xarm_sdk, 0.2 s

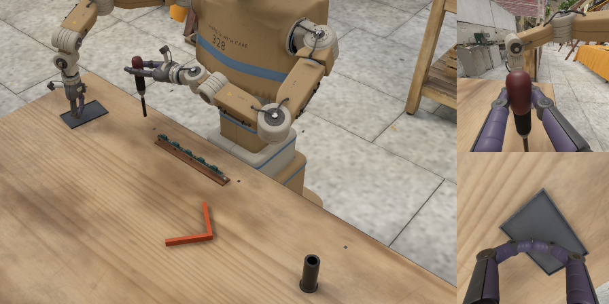R 473 -406 19, 1 0 -100, -78 -63 0, 0, tips 0 -8 130, 0 6 131. L 360 -174 273, 14 -98 -12, -99 -14 3, 13, tips 0 -7 150, 0 -37 157. Base. Camera 1220 992 1178, -55 -50 -67, -67 74 -1
right.set_servo_cartesian([473.4, -406.1, 18.9, -179.9, -0.3, -51.0])
right.set_gripper_position(0)
right.move_thumb(0.0, -7.6, 129.9)
right.move_index(0.0, 5.9, 130.5)
left.set_servo_cartesian([360.0, -173.6, 272.9, 166.1, -82.8, -68.1])
left.set_gripper_position(89)
left.move_thumb(0.0, -7.2, 150.5)
left.move_index(0.0, -37.0, 157.0)
base.move(0.0, 0.0, 0.0)

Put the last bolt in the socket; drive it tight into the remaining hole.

right.set_servo_cartesian([468.6, -397.0, 29.9, -176.9, 1.9, -60.9])
right.move_thumb(0.0, -4.5, 128.0)
right.move_index(0.0, 1.3, 128.0)
left.set_servo_cartesian([360.0, -173.4, 273.5, 167.2, -82.8, -69.2])
left.set_gripper_position(0)
left.move_thumb(4.0, -56.7, 110.5)
left.move_index(-4.0, 25.6, 139.9)
base.move(0.1, 0.0, 0.0)
